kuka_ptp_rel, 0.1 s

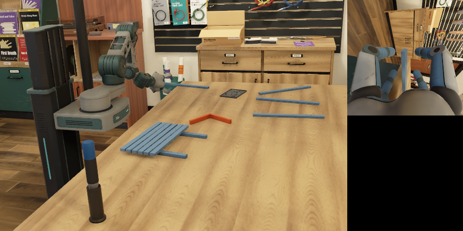R joints -81 -11 53 133 53 -71 101, 191 648 773, 22 93 -30, 73 5 68, 74, tips 0 -46 157, 46 0 158, 0 46 158, -46 0 158. Torso joints 472. Base. Camera 994 -1667 1400, -30 90 -32, 95 30 -5

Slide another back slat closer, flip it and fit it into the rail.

PTP_REL {A1 4.48, A2 -5.92, A3 -2.98, A4 -0.62, A5 -5.40, A6 5.13, A7 -5.66}
GRIP(73.8)
